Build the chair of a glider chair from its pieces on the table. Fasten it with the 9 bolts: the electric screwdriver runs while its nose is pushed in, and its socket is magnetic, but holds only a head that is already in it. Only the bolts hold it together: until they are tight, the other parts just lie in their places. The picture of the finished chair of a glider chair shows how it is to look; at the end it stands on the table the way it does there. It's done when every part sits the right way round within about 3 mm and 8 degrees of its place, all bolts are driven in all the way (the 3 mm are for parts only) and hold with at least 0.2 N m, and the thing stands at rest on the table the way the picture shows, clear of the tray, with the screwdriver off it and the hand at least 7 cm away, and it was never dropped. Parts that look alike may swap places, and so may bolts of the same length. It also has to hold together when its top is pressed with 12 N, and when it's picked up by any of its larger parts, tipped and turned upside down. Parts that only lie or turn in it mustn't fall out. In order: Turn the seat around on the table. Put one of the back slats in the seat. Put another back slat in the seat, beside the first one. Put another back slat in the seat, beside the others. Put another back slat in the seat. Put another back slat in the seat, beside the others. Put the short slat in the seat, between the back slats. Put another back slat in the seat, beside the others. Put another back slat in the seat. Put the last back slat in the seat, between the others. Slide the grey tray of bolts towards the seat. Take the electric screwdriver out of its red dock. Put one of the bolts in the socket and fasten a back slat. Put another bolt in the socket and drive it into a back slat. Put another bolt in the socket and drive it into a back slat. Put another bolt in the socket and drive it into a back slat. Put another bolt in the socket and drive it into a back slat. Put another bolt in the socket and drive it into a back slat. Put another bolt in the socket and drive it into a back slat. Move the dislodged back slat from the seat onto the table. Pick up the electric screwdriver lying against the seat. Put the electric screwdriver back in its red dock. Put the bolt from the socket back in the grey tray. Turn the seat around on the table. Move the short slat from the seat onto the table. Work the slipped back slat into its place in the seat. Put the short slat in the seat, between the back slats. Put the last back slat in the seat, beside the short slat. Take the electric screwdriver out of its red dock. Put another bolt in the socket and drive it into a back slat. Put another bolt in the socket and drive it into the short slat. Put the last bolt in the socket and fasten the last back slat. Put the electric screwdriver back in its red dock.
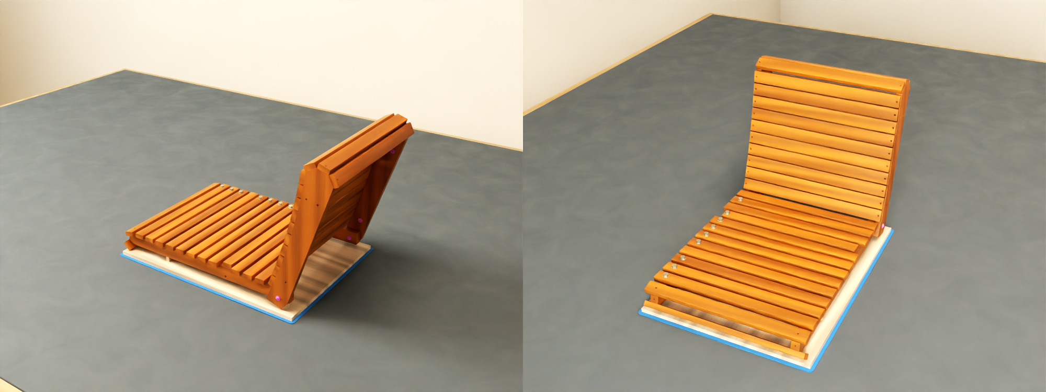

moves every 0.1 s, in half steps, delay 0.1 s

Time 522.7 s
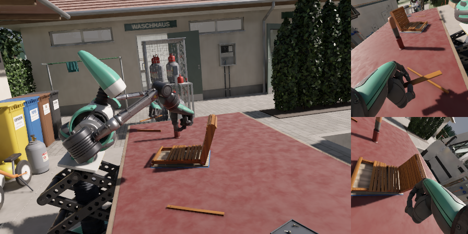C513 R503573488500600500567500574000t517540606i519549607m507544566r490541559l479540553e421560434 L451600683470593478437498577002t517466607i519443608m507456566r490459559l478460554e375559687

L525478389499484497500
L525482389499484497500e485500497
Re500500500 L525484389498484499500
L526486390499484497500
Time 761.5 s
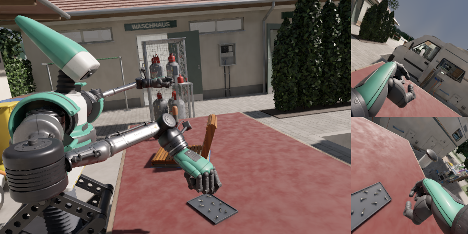C513 R513594400501600500583499444005t518533607i518562608m506543574r490540566l479539559e436543349 L495534644576527440435521427005t518468607i518438608m506457574r490460566l479461560e383541598

R503494499501500498500 L527450489507504497500
L525466488506504499500
L529464485504506498500e529492503
Re501500498 L530474484499506497500
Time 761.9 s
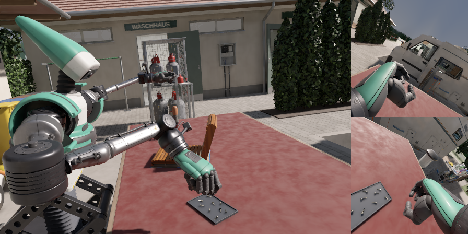C513 R514593400501600500583499444005t518533607i518562608m506543574r490540566l479539559e436543349 L499526642574528439433525430005t518468607i518438608m506457574r490460566l479461560e386538598

L529486485497506498500e532508502
Re500492500 L527488489495506497500e529510500
L522506493492506497500e531522501
Re496490502 L519506496491504496500e525518498
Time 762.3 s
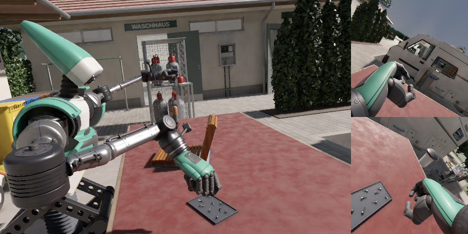C513 R514594400501600500583499444005t518533607i518562608m506543574r490540566l479539559e436544348 L505523639572526436431524432005t518468607i518438608m506457574r490460566l479461560e393538598

R497502501 L512516500488502497500e521522497
Re498492503 L507524507487500498500e517524497
L501530513485500497500e518528495
L496536517485498497500e514530493
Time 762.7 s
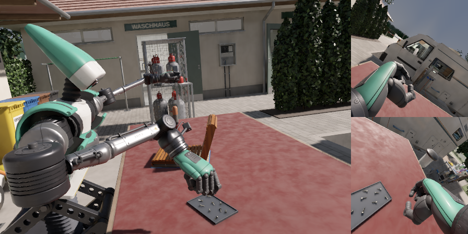C513 R513594400501600500583499444005t518533607i518562608m506543574r490540566l479539559e437544348 L507527639571519433430519431005t518468607i518438608m506457574r490460566l479461560e397542598

Re497500505 L489540524485496497500e510532492
L480554530482494498500e507538490
L473598545477492502500
L468612556476490504500e498570492
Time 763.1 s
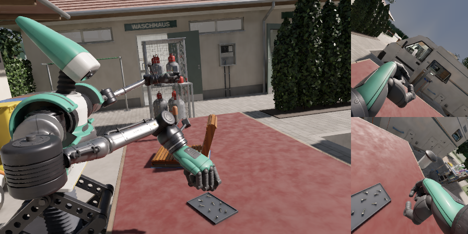C513 R513592400502600500583499444005t518533607i518562608m506543574r490540566l479539559e436540348 L506528641572512431430516430005t518468607i518438608m506457574r490460566l479461560e399543598

L469578547482490502500
L473536530487494498500e492530497
L469528525489494498500
L469532522490494501500e496522495
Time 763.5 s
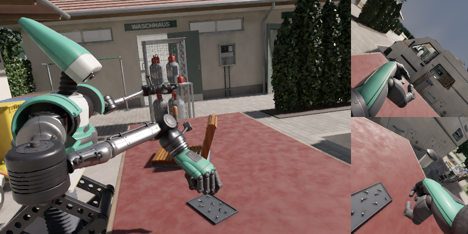C513 R514593400501600500583499444005t518533607i518562608m506543574r490540566l479539559e436543349 L500543650576504435435506424005t518468607i518438608m506457574r490460566l479461560e397554597

L473528523492494502500
L477526521493496500500
L483522515496496499500
L486514510496496499500
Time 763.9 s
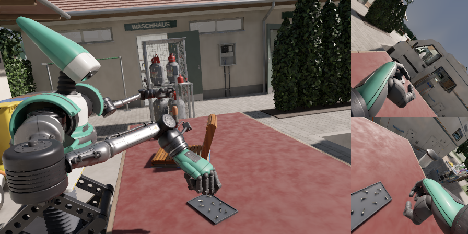C513 R513594400501600500583499444005t518533607i518562608m506543574r490540566l479539559e436543349 L495549655578501438438501422005t518468607i518438608m506457574r490460566l479461560e396557596

L490506505
hold
hold
hold
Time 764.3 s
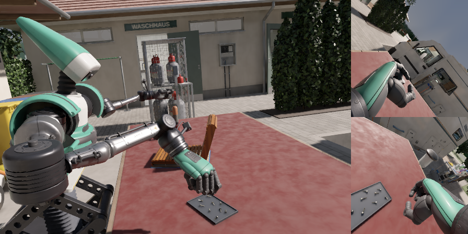C513 R514594400501600500583499444005t518533607i518562608m506543574r490540566l479539559e436543349 L493550656579500439439500421005t518468607i518438608m506457574r490460566l479461560e395558596

hold
L500500500
hold
L500500500
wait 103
L499502497
L499514490e496522495
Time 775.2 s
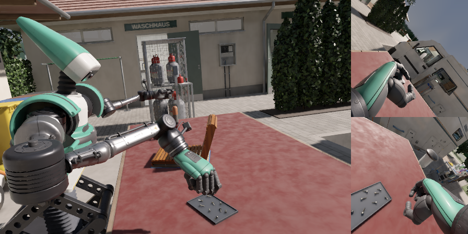C513 R514594400501600500583499444005t518533607i518562608m506543574r490540566l479539559e436543349 L493550656579500439439500421005t518468607i518438608m506457574r490460566l479461560e395558596

L500532481
L500550474
L500560467
L499568461
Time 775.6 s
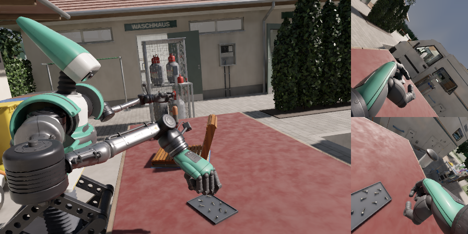C513 R514594400501600500583499444005t518533607i518562608m506543574r490540566l479539559e436543349 L494558652579500439439500421005t518468607i518438608m506457574r490460566l479461560e392563594

L499570458
L499566461
L501554462
L506538461
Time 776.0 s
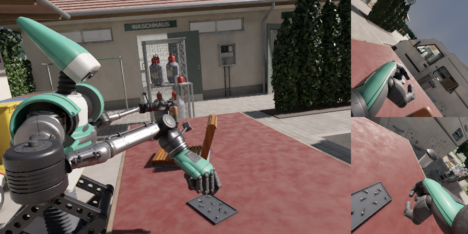C513 R514594400501600500583499444005t518533607i518562608m506543574r490540566l479539559e436543349 L493571644579500439439500421005t518468607i518438608m506457574r490460566l479461560e387573590

L511522462
L512510467
L509502475
hold
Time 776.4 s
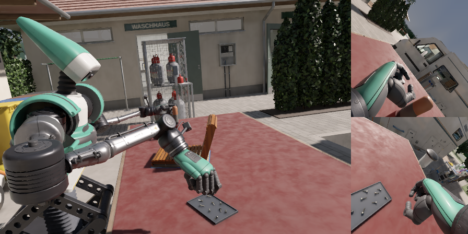C513 R514594400501600500583499444005t518533607i518562608m506543574r490540566l479539559e436543349 L495575637579500439439500421005t518468607i518438608m506457574r490460566l479461560e385578587

hold
hold
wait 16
Lt514493502i500496500m500498505r500500502
Lt536478499i500491499m499492516r499498510l499500503
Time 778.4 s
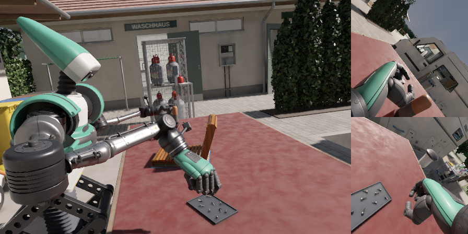C513 R514594400501600500583499444005t518533607i518562608m506543574r490540566l479539559e436543349 L496575636579500439439500421005t518468607i518438608m506457574r490460566l479461560e384579586

Lt545461489i503485498m498476530r498489525l496495514
Lt535450474i504487498m498463530r497471534l494483525
Lt514455472i503492498m500469520r498465528l492473525
Lt499471480i503496499l493477516
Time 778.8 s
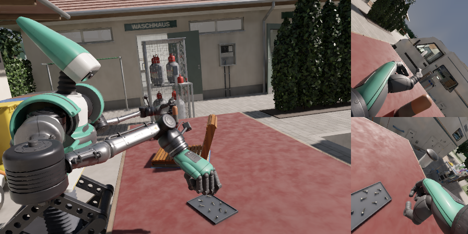C513 R514594400501600500583499444005t518533607i518562608m506543574r490540566l479539559e436543349 L496575636579500439439500421000t565433599i521424606m504436603r488450591l476457574e384579586

Lt495488492m501492502r500486505l494488506
Lt497496497l497494502
Lt499499500
hold
